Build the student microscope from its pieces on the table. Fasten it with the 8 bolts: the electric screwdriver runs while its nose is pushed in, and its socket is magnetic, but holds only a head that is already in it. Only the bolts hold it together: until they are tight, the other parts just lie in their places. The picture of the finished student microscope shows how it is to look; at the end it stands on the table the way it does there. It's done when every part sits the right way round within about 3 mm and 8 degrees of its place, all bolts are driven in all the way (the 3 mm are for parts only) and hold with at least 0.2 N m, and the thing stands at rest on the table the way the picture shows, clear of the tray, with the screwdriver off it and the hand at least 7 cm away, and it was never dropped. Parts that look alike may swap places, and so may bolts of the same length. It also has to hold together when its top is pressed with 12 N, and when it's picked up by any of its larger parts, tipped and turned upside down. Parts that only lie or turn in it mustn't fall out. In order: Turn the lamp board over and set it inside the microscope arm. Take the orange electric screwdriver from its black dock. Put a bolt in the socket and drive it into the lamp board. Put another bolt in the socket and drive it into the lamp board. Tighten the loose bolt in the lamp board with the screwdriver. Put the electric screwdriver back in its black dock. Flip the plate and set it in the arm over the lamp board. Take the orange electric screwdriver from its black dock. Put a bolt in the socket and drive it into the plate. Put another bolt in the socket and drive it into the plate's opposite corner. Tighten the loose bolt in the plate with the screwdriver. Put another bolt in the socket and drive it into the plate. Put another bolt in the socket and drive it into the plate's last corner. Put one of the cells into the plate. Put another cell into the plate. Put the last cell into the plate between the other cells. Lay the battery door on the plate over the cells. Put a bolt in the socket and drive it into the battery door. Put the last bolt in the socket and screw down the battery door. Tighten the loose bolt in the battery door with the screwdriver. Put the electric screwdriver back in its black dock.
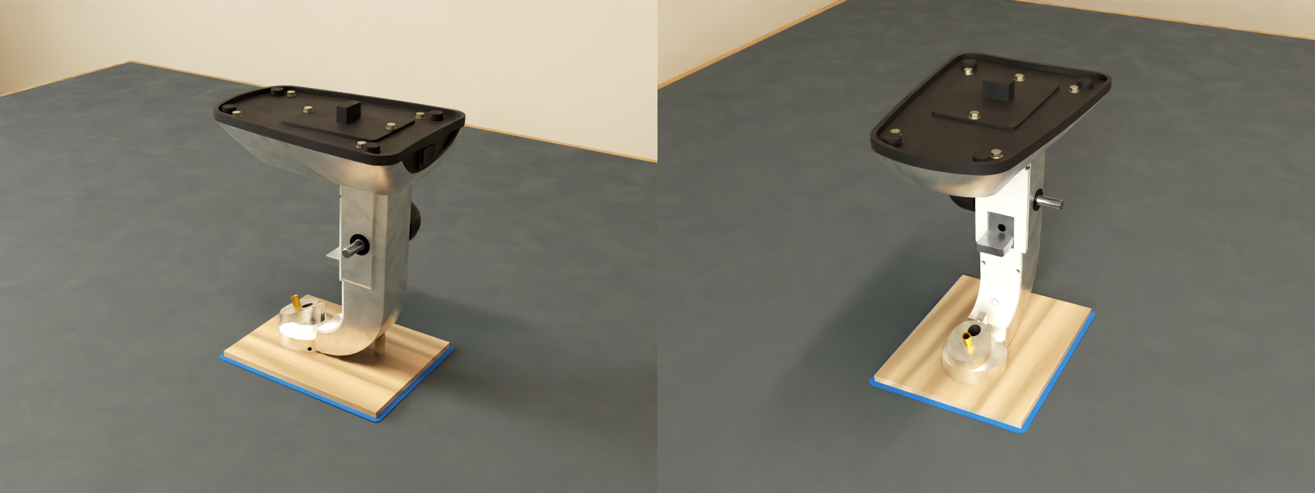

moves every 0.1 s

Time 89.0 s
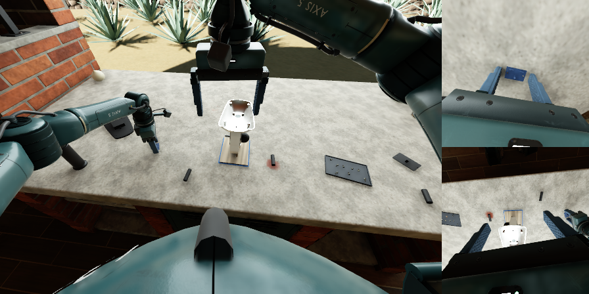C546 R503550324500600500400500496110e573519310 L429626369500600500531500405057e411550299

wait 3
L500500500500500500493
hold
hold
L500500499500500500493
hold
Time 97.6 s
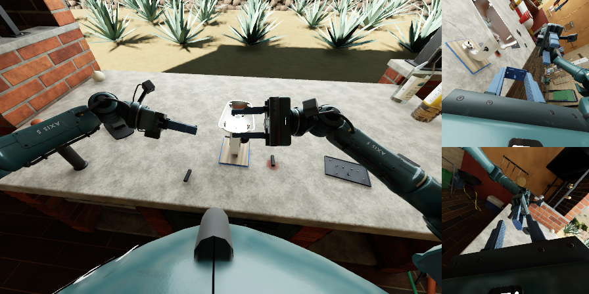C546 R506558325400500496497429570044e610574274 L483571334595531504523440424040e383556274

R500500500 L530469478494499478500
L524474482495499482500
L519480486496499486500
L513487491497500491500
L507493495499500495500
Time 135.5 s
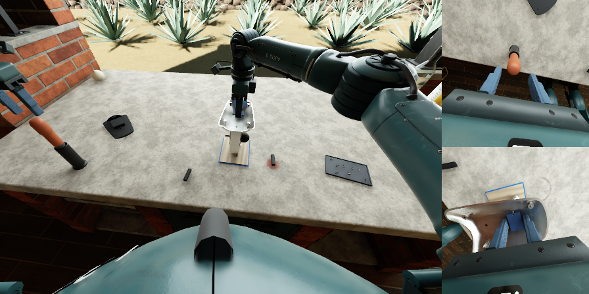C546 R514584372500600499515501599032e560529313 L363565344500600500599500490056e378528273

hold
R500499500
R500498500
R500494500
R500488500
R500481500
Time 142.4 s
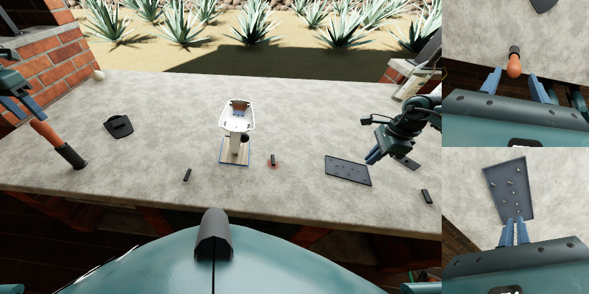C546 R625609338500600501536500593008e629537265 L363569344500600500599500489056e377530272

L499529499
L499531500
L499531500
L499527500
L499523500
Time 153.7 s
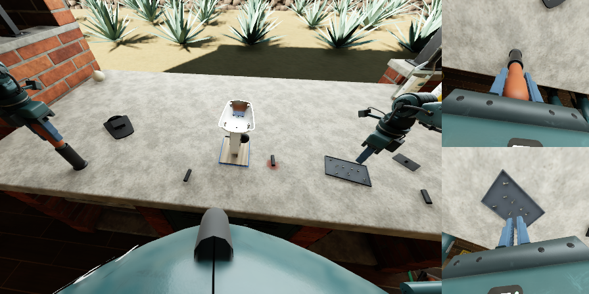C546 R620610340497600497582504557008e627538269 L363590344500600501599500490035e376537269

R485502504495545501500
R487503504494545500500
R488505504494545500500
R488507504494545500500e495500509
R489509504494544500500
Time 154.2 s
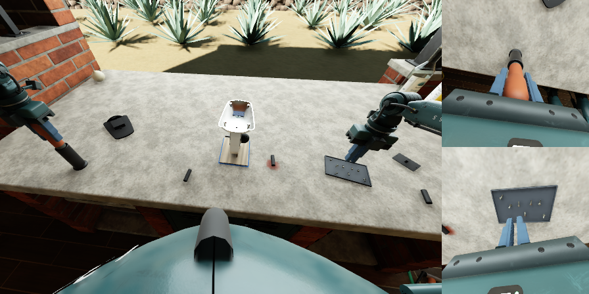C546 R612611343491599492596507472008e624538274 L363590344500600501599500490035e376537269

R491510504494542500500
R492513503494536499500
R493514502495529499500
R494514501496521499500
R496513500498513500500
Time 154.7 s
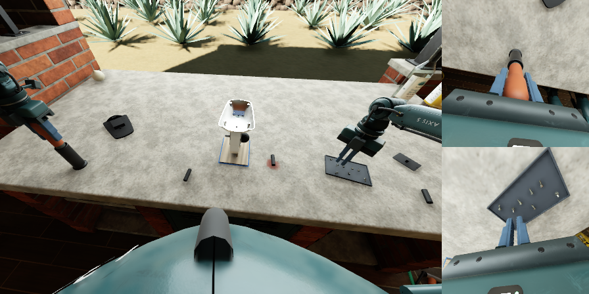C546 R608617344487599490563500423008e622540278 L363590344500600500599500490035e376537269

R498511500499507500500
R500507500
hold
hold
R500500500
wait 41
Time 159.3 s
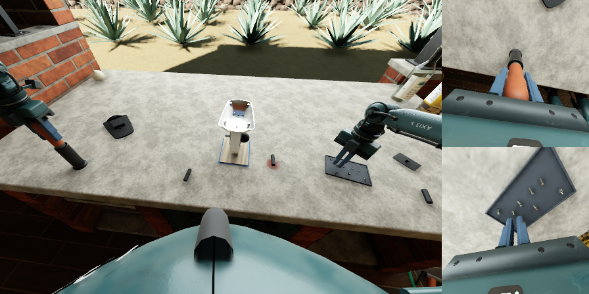C546 R608621344486598490559500419008e621542279 L363590344500600500599500490035e376537269

R501502501500503500500
R502504502500507500500
R501504502500507500500
R500503501
R500503501
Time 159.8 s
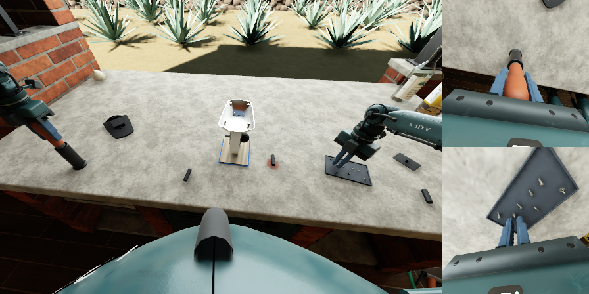C546 R608622345486599491552499415008e621542279 L363590344500600500599500490035e376537269

R500504501
R500504500
R501504500
R501503499
R500503500
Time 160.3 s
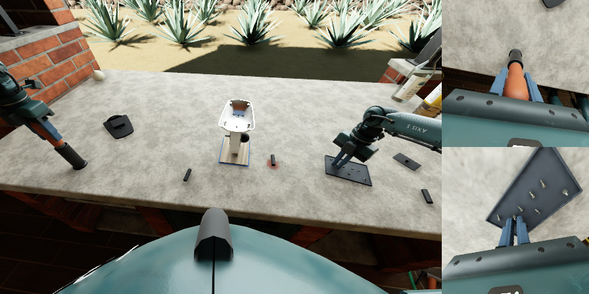C546 R608624345486598491552500415008e620543280 L363590344500600500599500490035e376537269

R500502499
R500500500 L500500500
hold
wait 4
R500500500500500500492
hold
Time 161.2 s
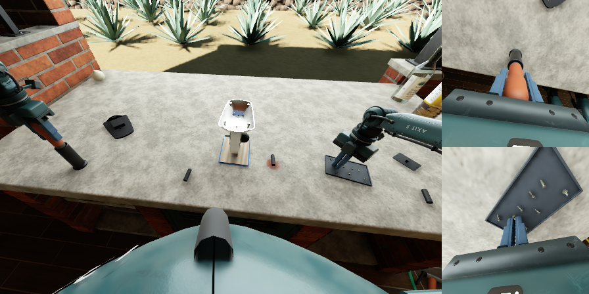C546 R608624345486599491552500415003e620543280 L363590344500600501599500490035e376537269

hold
hold
hold
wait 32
L500499500
R500498500 L500498500
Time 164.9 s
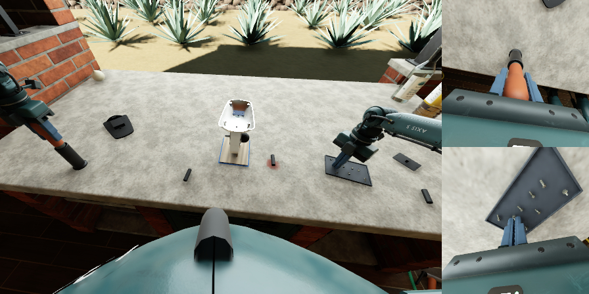C546 R608624345486599491552499415002e620543280 L363590344500600500599500490035e376537269

R500495500 L500495500
R500488500500498501500 L500488500
R499481500501495503500 L500481500
R497473500503489506500 L501474501
R493469499506483508500 L501469501
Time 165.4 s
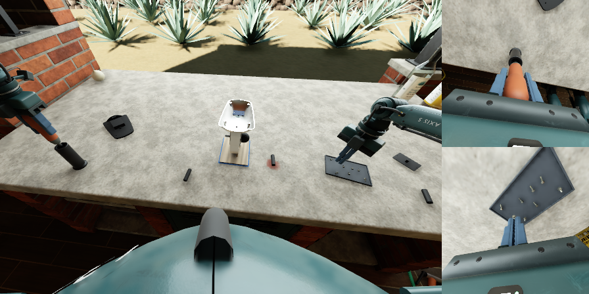C546 R608615345481598492561505421002e622541278 L363581344500600501599500490035e376535270

R485469498509478511500 L500464500
R475474495511473514500 L499461499
R464481493514469515500 L500458500
R456489490517468515500 L502459500500501500500
R450495488519468515500 L504461500500503500500
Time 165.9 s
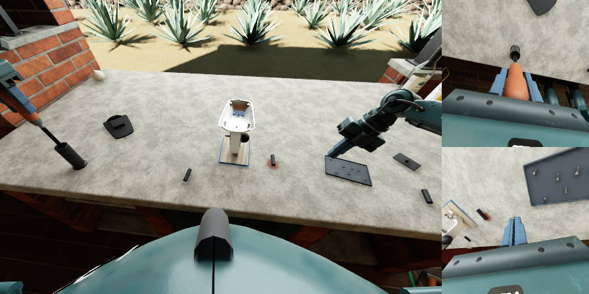C546 R590605341460592499586538466002e627539270 L363561344500600501599500488035e378528272

R447497487521469515500 L508464499500506500500
R446498488522470514500 L517471498500511500500
R446498488524470514500 L526478497500517500500
R446498488526471513500 L536486495500522500500e497494494
R447499488527473512500 L542492493500524500500e496493492
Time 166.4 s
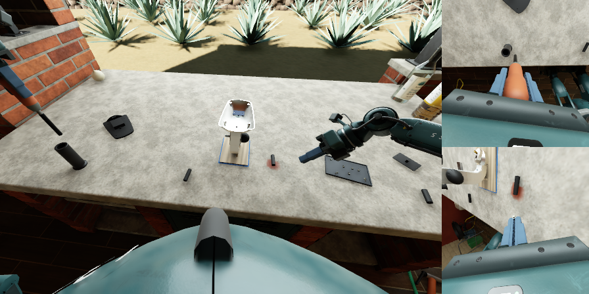C546 R565603335439579507577558526002e629542265 L373550343500600501594501466035e379523273

R446499488528475512500e499507500 L547497492500526500500e496492492
R446500488529476512500 L549499493499527500500
R446501489532477511500 L551500493499528500500
R447504489533479510500 L552500493500528499500e503495503
R449505490533481509500 L553500493500528499500
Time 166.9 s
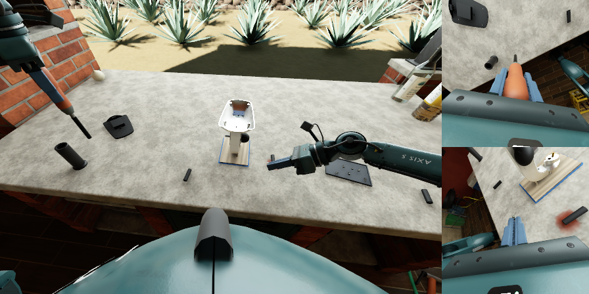C546 R534604328419556514539535585002e627549266 L401549339499600501563501422035e378521271

R453505490531483508500 L553499492500528500500e507493509
R461505492527487507500 L552500492500528500500
R469504492522490506500 L552500492499528499500
R479503494515494504500 L552501493499528499500e514494516
R488501496509497502500 L552500493500528500500e517487515
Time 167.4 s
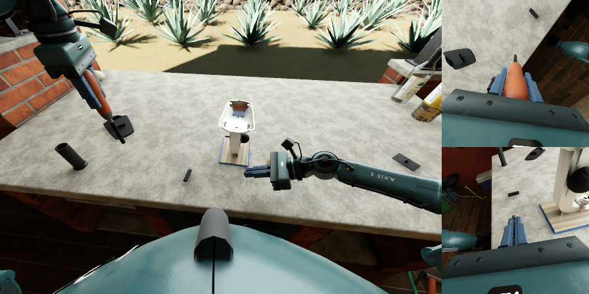C546 R518607324411542517520504598002e622561268 L426551336500600500522500403035e383518278

R495501498505499501500 L551498492500528500500
L551498492500527500500
L551499493500527500500
L551500494500528500500e526493521
L551500494500528499500
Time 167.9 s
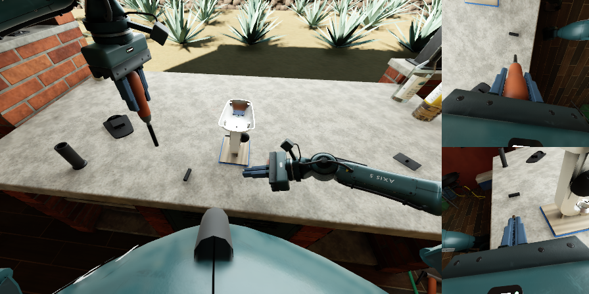C546 R517606323410540518519499598002e622562268 L455550332499600501468500405035e395513288

L551500493500528499500
L552502492500528500500
L552502493500527500500
L552503493500527500500
L551504493500527500500
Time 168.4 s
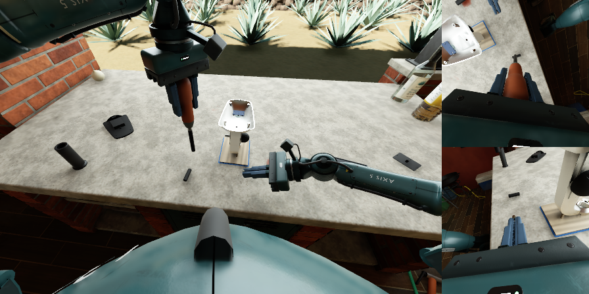C546 R517606323410540518520500598002e622562268 L482551328500600500426500433035e413512299

L551505493500528500500e541498514
L551505493500528499500
L550505493500527499500
L547506494500525500500
L542509494500523500500
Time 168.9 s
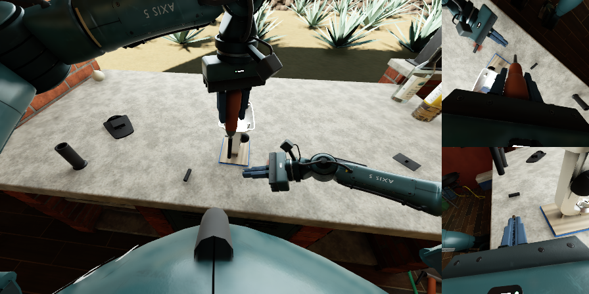C546 R517607323410540518519500598002e622562268 L508555325500600500403500475035e435513305

L534511495500519500500
L524511496500514499500
L514509498500508499500
L506508499500504500500
L502506500
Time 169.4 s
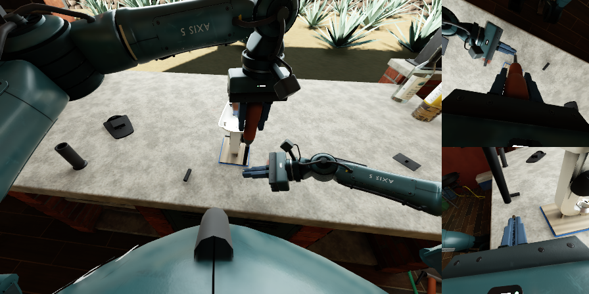C546 R517606323410540518519500598002e622562268 L517560324500600500400500493035e445516306

hold
hold
hold
L500499500
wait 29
L500501500
L500504500
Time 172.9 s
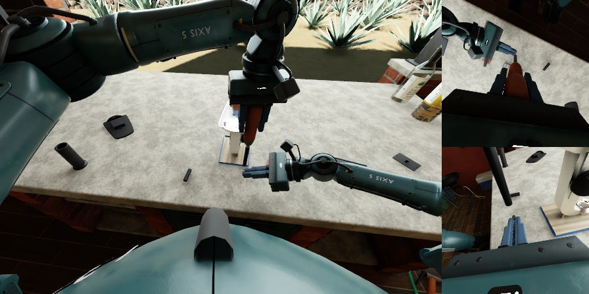C546 R517606323410540518519500598002e622562268 L517561324500600500400500493035e445517306

L499506500
L499506500
L499505500
L500506500
L500506501500500499500
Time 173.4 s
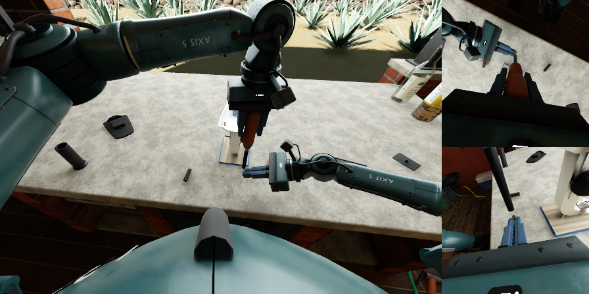C546 R517606323410540518519500598002e622562268 L517565324500600500400500493035e444519307

L500505501
L500504501
L500505501
R500499500 L500504500
L500503500
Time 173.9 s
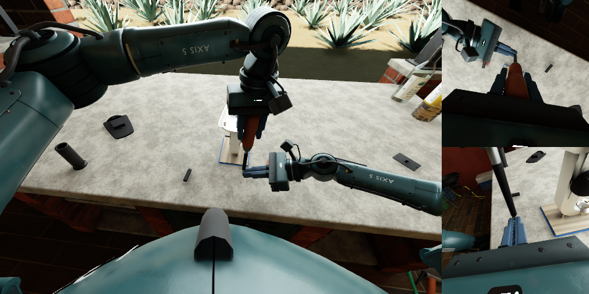C546 R517606323410540518519500598002e622562268 L517568324501600500400501493035e444520307

hold
L500501500
L500501500
L499502500
L499502500
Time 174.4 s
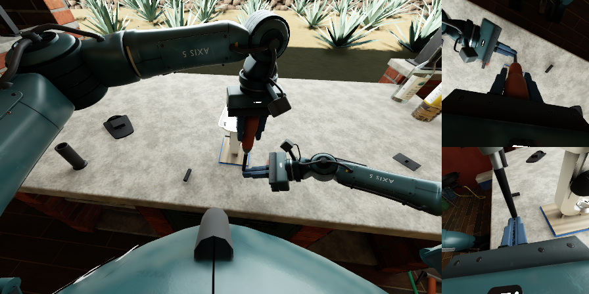C546 R517606323410540518519500598002e622562268 L517569325501600500400501493035e444521307

R500499500 L500499500
hold
hold
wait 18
L500499499500499500500
L500499500499494500500
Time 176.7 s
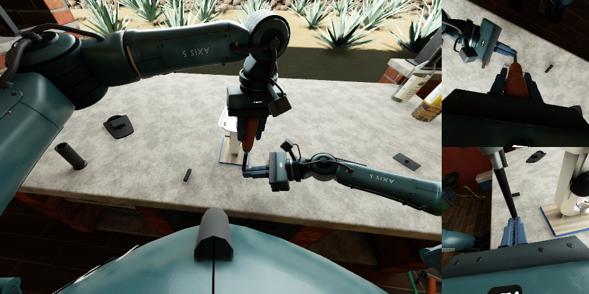C546 R517606323410540518519500598002e622562268 L517569324501600500400501492035e444521307

L499500500499489500500
L500500498500486500500
L500500498500486500500
L501500499500486500500
L501500500500486500500
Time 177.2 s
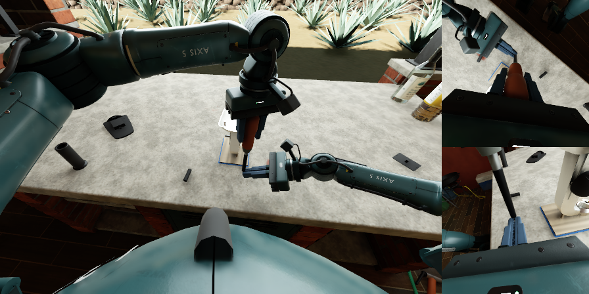C546 R517606323410540518519500598002e622562268 L517569324501600499405501470035e444520307

L501500500500485500500
L499500500500485499500
L498500500500486499500
L499499500500486500500
L500500499500486500500
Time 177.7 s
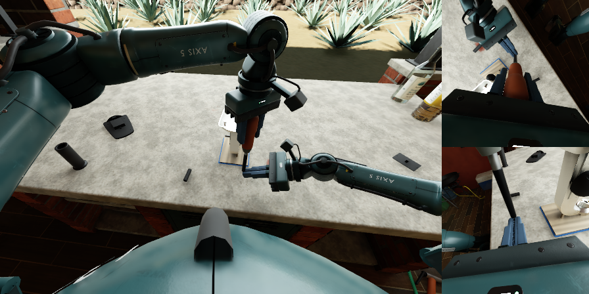C546 R517606323410540518519500598002e622562268 L517569324501600500416501446035e443520307

L501500499500486500500
L501500500500486500500
L501499500500485500500
L501500500500485500500
L501500500500486500500
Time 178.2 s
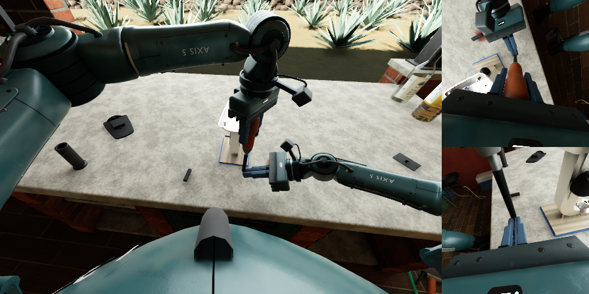C546 R517606323410540518519500598001e622562268 L517569324501600500433500426035e444519307

L499500500500486499500
L499499501500486499500
L499500501500485499500
L501500500500485500500
L501499499501486500500
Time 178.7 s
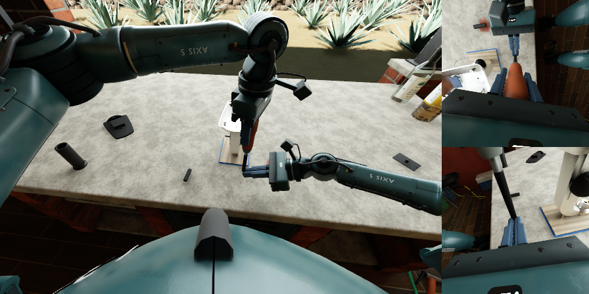C546 R517606324410540518520500598002e622562268 L516569324501600500454500411035e443519307

L501499499501486500500
L501500501500486500500
L501500501500487500500
L499500501500491499500
hold
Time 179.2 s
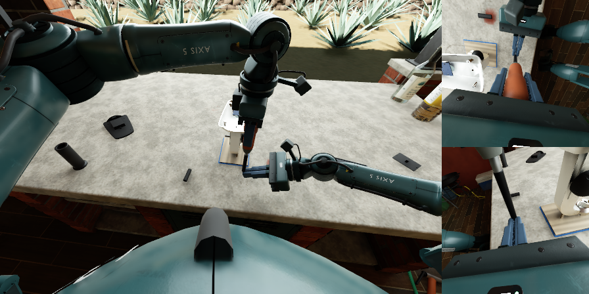C546 R517606323410540518520500598002e622562268 L517569324501600500475500403035e443518307

hold
hold
Le502508501
Le502508501
L501500500501500500500
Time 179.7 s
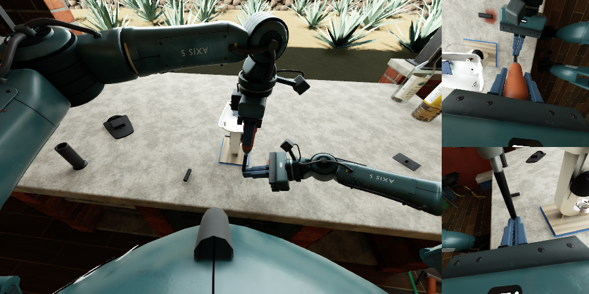C546 R517606323410540518520500598002e622562268 L516569324501600500476500403035e443520307

hold
hold
hold
hold
L500499500
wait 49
R500500500500500500514
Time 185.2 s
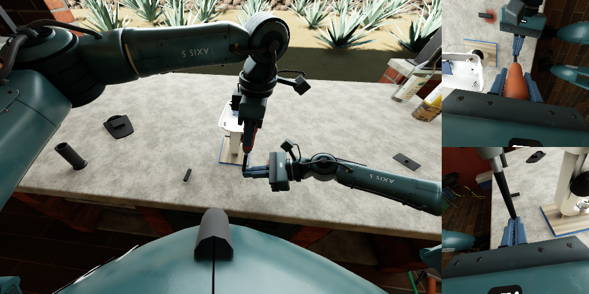C546 R517606323410540518520500598002e622562268 L517569324501600500476500403035e443520307

R500500500500500500508
hold
R501500500 L500498500
R503500499 L500497500
R508500498 L500491500
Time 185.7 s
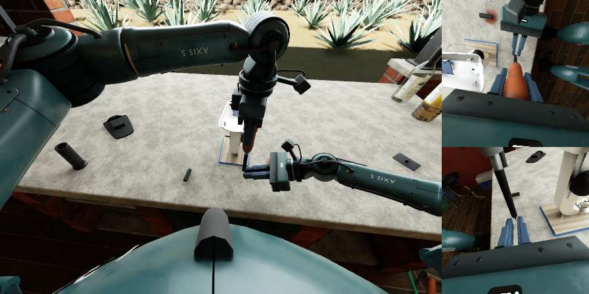C546 R518606323410540518520500598010e622562268 L517569324501600500476501403035e443519307

R514500497 L500485500
R516500497 L500482499
R514501497 L500484499
R509500498 L500489499
R504500499
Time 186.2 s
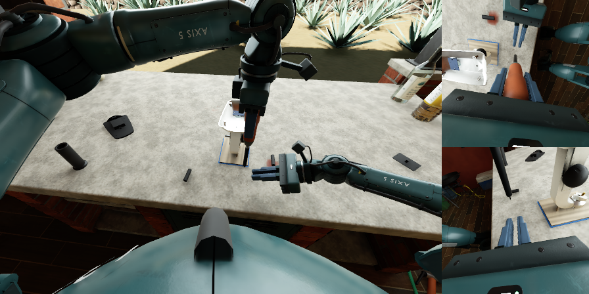C546 R524606322410540518520500598010e625560263 L517562324501600500476501403035e444516306

hold
hold
hold
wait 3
B500499498
B500495487
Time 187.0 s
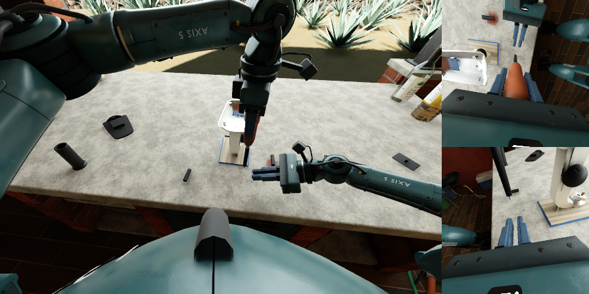C546 R524606322410540518520500598010e625560263 L517562324501600500476501403035e443516306

B500488470
B499481452
B498476440
B498475435
B499476437
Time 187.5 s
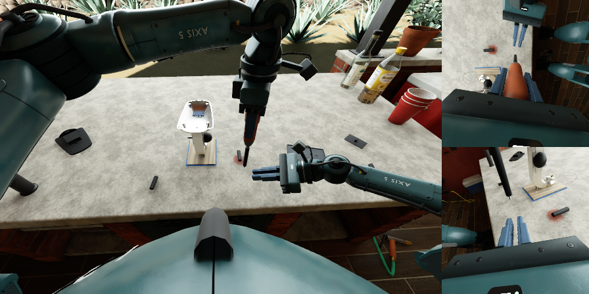C546 R524606322410540518520500598010e622560266 L517562324501600500476501403035e440516305

B499480447
B499485463
B500493482
hold
hold
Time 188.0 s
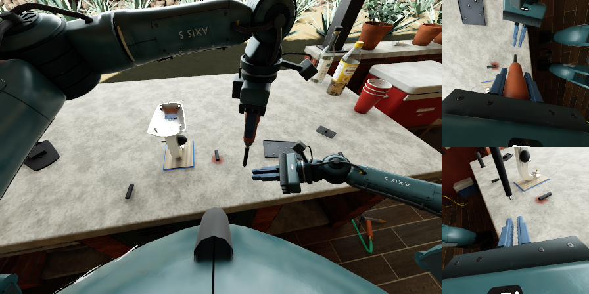C546 R524606322410540518520500598010e625560263 L517562324501600500476501403035e444516306

hold
hold
hold
hold
hold
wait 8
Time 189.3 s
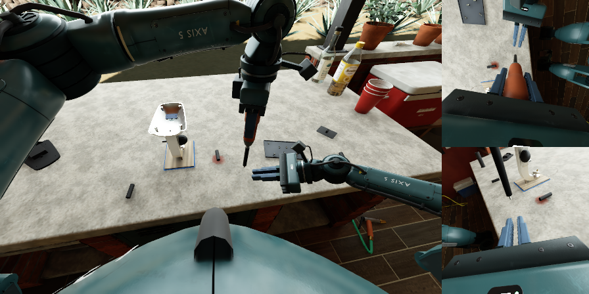C546 R524606322410540518520500598010e625560263 L517562324501600500476501403035e444516306

hold
hold
hold
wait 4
R502500503502499498500 L500495500
R504499506504498495500 L500490500500499500500
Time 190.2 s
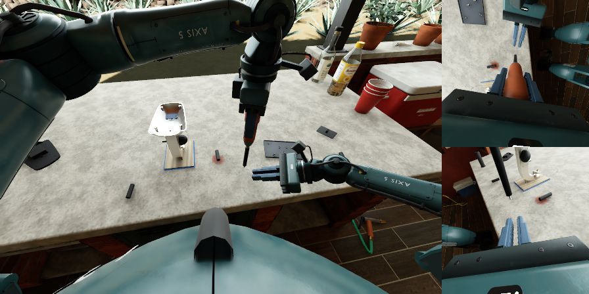C546 R525606322410541518519499598010e625560263 L517561324501600500476501403035e444516306

R508499512508496491500 L500482500500498500500
R512500517512494487500 L500476500500497500500
R516501524516491482500 L496471503500496500500
R520501528519487478500 L492468506500495500500
R523502532520484474500 L484470512500494500500
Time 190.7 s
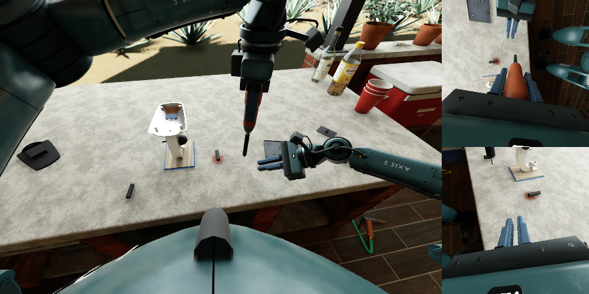C546 R530606331419556518506476597010e624555269 L515551325501600500481501402035e444510305

R525502534520482473500 L478475517500494500500e487485495
R526502535519480472500 L471483522500494500500e480484494
R527502534518479473500 L465488525500494500500
R527503535516477473500 L460492529500494500500
R526504535513476472500 L459493531500495500500
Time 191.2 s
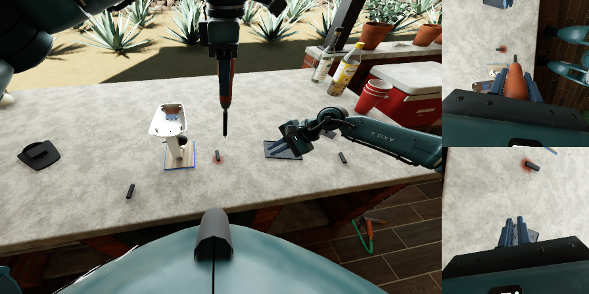C546 R545609350449584518450454574010e617552281 L499541337501600500493500400035e435505302

R524503536511474472500 L459494531500494500500
R524502535510473473500 L459494531500494500500
R523505531507474474500 L459495529501494500500
R521510526505475475500 L461494528501494500500
R517515520503477478500 L461494530500494500500
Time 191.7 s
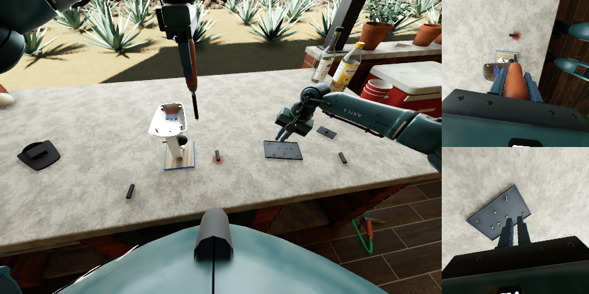C546 R557611367485597517408480533010e605548295 L478539352502600501503501400035e426506301

R513518514501481482500 L463494530500494501500
R508519508501487487500 L466497527500495501500
R503517504500491491500 L468499522501496500500
R501513501 L474501518500496500500
R500509500 L481502515
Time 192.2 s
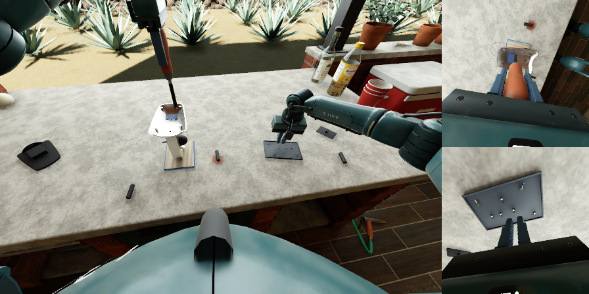C546 R561619372502599516401500511010e597550300 L462537364501600501511501401035e427507302

R501505500501500500500 L490502508500498500500
L495502503
R500499500
hold
hold
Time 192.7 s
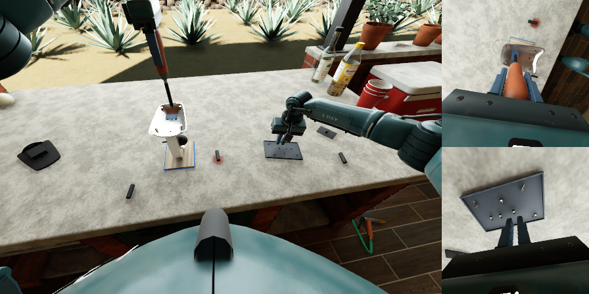C546 R561621372502599517401500511010e597550300 L457539367501600501514500401035e427507302

hold
hold
hold
hold
hold
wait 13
